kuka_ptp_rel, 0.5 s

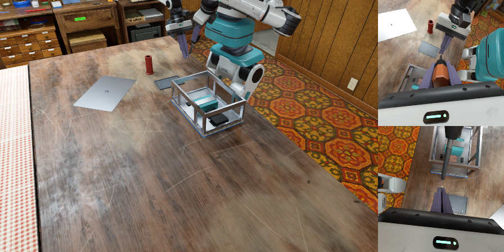R joints 92 28 -94 113 -91 60 6, 391 41 921, 5 43 -90, 99 -17 -2, 2. L joints 93 55 -71 103 -58 90 -15, 412 149 1066, -12 -52 -85, -92 -27 29, 34. Torso joints 337. Base. Camera 1174 1041 1522, -48 -59 -65, -78 63 0

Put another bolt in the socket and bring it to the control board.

R: PTP_REL {A1 -0.17, A2 -0.01, A3 -0.17, A4 0.03, A5 -0.29, A6 -0.17, A7 0.07}
R: GRIP(0.0)
L: PTP_REL {A1 -1.40, A2 -0.40, A3 -2.31, A4 2.45, A5 -1.83, A6 -4.27, A7 2.91}
L: GRIP(23.8)
SET_torso({t1 2.0})
